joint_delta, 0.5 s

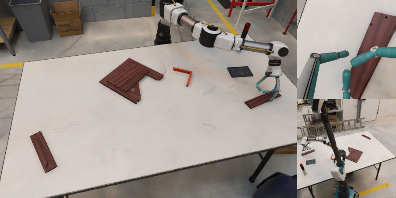R joints 105 41 -97 51 -112 76 69, 815 -468 806, 27 -41 -87, -50 71 -49, 8, tips 0 0 200, 14 8 145, -14 8 146. Torso joints 205. Base. Camera 456 -1519 1783, -23 61 -76, 93 36 1

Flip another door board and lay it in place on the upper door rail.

R495500499501494489505501i500500500m500500500 B500500500
